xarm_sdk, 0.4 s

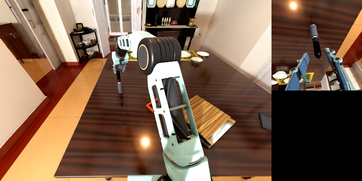R 729 258 269, 46 19 -87, -37 93 1, 52. Base. Camera 4 134 688, 75 -1 -66, -1 -100 0
arm.set_servo_cartesian([728.6, 257.5, 269.3, 179.6, 29.9, -158.6])
arm.set_gripper_position(322)
base.move(0.0, 0.0, 0.0)

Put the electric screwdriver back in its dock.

finish()
